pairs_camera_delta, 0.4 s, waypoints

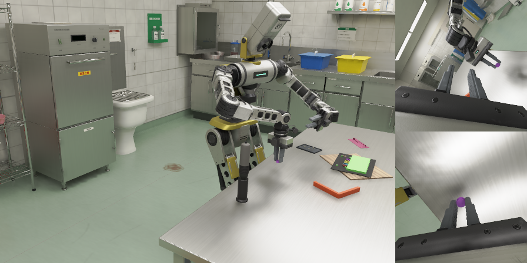R 384 131 1673, 0 94 34, 64 26 -72, 18. L 547 -42 1710, -75 19 -63, -24 81 53, 30. Base. Camera 1443, 2 -95 -31

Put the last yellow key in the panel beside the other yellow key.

R: position x=+41 y=-53 z=+4 rotation rx=+20.8 ry=+10.3 rz=-14.7 grip=-3 | L: position x=-1 y=+1 z=+1 | base forward=+0 left=+0 turn_left=+0.0
